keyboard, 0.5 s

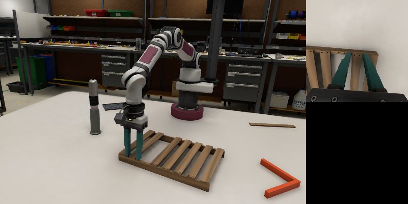R -52 389 643, 0 100 -1, -88 1 48, 31. Camera 428, 1 31 95, 100 -3 0

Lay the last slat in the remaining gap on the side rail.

> d55 r26 w3 i1 q8 z3
